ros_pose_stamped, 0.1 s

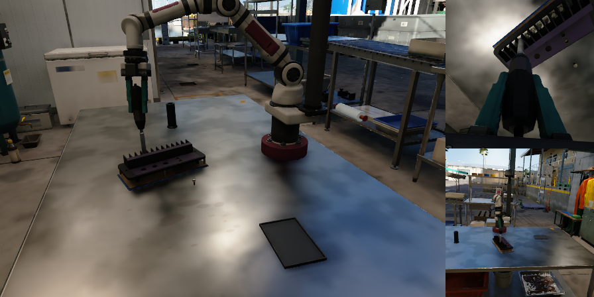R 507 -3 215, 8 17 -98, -90 43 0, 33. Camera 518 965 480, -25 -88 -40, -96 29 -2
pose: {position: {x: 0.5074, y: -0.0028, z: 0.2146}, orientation: {x: -0.530, y: 0.842, z: 0.052, w: 0.083}}
gripper: {position: 0.0327}

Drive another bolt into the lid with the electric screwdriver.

pose: {position: {x: 0.5074, y: -0.0028, z: 0.2136}, orientation: {x: -0.530, y: 0.842, z: 0.052, w: 0.083}}
gripper: {position: 0.0001}
